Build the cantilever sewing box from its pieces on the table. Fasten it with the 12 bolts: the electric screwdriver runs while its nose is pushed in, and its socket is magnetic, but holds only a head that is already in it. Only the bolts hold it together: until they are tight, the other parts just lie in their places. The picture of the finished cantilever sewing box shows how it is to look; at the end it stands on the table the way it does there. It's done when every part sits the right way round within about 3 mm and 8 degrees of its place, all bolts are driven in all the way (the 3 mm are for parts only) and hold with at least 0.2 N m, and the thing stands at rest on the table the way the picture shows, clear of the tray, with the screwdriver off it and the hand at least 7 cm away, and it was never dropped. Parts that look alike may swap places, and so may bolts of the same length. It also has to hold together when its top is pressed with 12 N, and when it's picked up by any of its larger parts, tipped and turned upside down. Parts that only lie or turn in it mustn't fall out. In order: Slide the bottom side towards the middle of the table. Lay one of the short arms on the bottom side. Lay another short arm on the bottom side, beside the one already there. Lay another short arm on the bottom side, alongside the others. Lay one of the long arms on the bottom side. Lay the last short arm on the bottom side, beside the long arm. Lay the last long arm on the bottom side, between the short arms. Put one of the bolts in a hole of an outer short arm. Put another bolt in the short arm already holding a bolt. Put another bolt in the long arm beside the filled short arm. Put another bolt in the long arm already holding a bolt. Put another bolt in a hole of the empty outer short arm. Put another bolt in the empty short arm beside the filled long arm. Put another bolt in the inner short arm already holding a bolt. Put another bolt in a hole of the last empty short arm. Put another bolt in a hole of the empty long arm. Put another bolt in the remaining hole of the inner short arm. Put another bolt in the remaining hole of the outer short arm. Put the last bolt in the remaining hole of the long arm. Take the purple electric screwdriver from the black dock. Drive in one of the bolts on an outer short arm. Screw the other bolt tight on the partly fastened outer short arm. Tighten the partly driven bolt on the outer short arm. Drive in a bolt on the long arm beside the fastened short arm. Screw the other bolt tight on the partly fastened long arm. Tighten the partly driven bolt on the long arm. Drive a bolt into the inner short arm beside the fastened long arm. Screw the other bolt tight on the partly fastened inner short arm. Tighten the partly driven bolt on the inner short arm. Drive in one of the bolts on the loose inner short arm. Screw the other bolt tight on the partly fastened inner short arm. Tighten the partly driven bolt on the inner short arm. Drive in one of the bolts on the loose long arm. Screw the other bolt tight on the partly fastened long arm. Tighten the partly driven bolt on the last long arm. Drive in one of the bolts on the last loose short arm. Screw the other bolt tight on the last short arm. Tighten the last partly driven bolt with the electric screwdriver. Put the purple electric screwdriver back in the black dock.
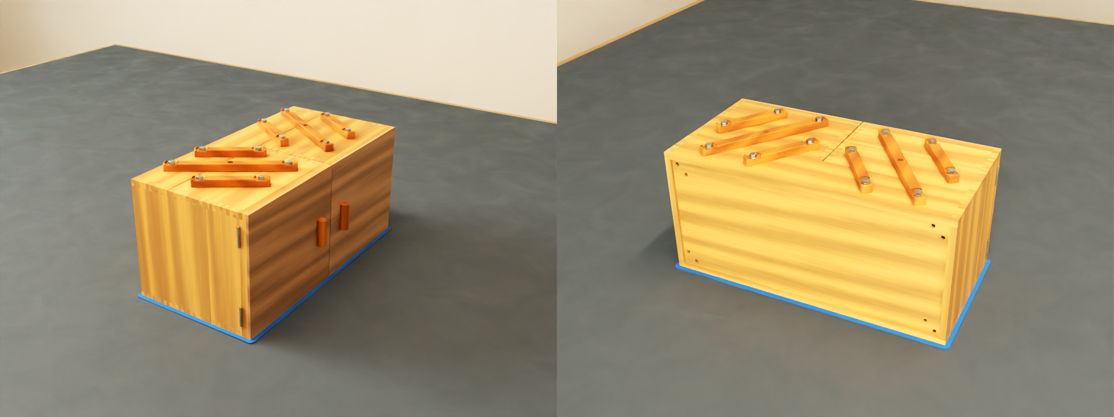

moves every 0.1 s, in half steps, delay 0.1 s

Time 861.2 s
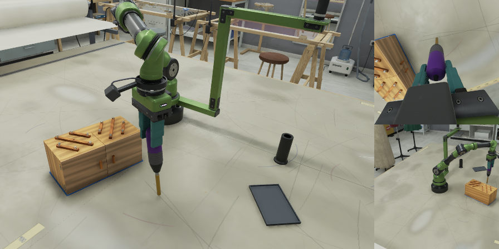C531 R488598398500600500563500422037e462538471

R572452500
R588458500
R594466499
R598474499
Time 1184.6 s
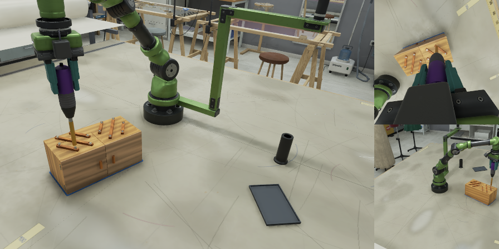C531 R435574410501600498417500444037e454533484

R502502500
R500502500
hold
R498500502
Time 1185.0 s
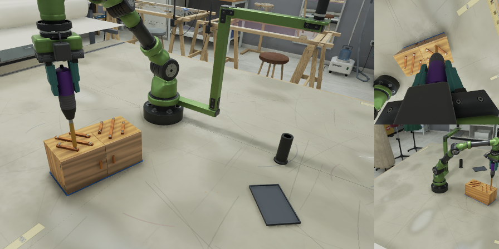C531 R435575410501600498417500444037e453533484

hold
R498500500
R500500500500494500500
R500500500500482500500
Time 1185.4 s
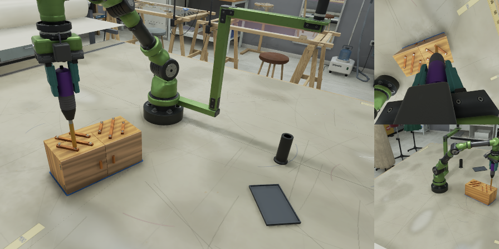C531 R434575410501600498417500444037e453532485

R500500500500468500500
R498500500500462500500
R498500500500462502500e490506501
R500500502500462502500
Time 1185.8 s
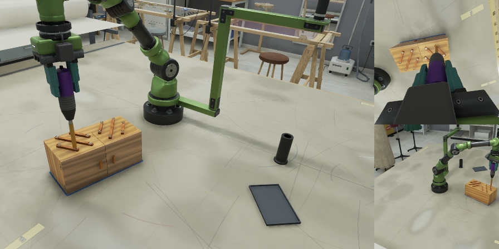C531 R434575410502600498430500429037e453533485

R500502502500462500500
R500502502500460500500
R502502502502464500500
R500502502502472500500
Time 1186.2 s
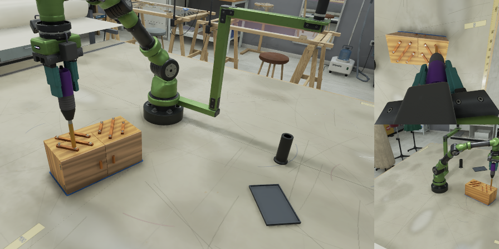C531 R434575410502600498453499412037e451533485

R500502500500484500500
R500502500500508502500
R500502500500530502500
R498500500500540500500
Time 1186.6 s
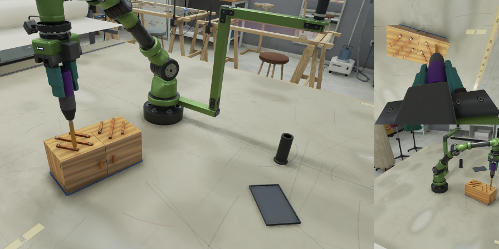C531 R435575410502600499462500407037e451533485

R498500500500540500500
R500500498500538502500
R500500498500538502500
R500500498500540500500
